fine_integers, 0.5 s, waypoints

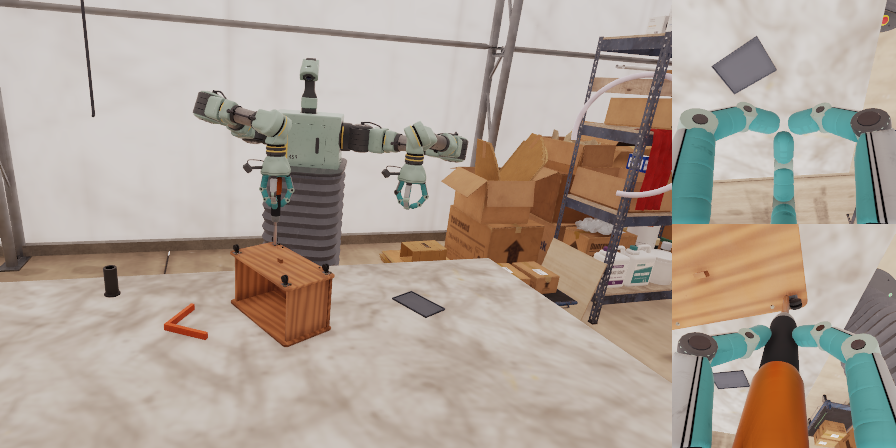R 532 -15 313, 4 3 -100, -100 -7 -4, 22, tips 0 -21 144, 16 8 144, -16 10 144. L 407 402 300, 0 0 -100, -71 -70 0, 10, tips 0 13 132, 11 -6 133, -11 -7 133. Base. Camera 1869 270 705, -95 -7 -31, -9 99 6
53192,-1520,31284,-22651,21079,-177,2202,0,-2088,14401,1564,775,14378,-1575,1008,14387,40653,40223,29956,28967,-12101,78,974,0,1282,13227,1136,-632,13286,-1091,-668,13273,0,0,0

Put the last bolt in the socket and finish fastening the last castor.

53040,-1655,29267,-22746,21167,-115,975,0,-2235,14419,1682,782,14390,-1605,1099,14402,40623,40217,29967,28967,-12101,80,976,0,1226,13227,1095,-650,13210,-1056,-636,13265,-2,-4,1
